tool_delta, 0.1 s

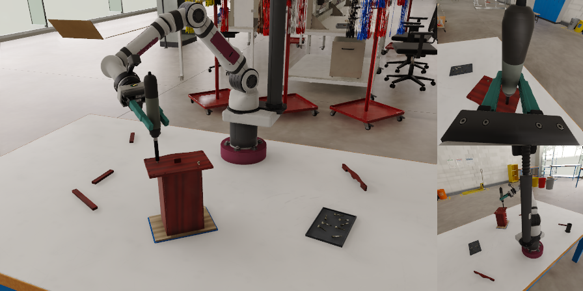R -156 346 909, 55 41 -73, -80 0 -60, 32. Camera 649, -1 41 91, 100 2 0

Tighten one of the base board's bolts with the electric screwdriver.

R497500501500499500490
